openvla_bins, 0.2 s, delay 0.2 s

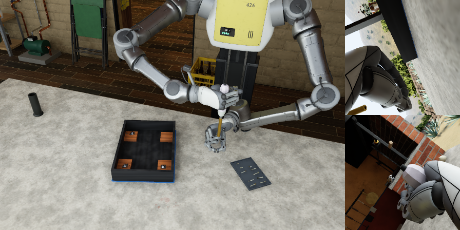R 238 -85 1009, 95 -22 22, 31 54 -78, 0, tips 23 65 114, 22 44 70, 6 43 69, -11 39 64. L 172 141 1143, -6 78 -62, 100 6 -2, 0, tips 19 -44 123, 20 -56 124, 7 -48 70, -11 -45 63. Base. Camera 863, 0 -81 -59

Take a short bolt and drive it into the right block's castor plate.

128 128 128 128 128 128 0 128 128 128 128 128 128 128 128 128 128 128 128 128 128 128 128 128 128 0 128 128 128 128 128 128 128 128 128 128 128 128 128 128 128
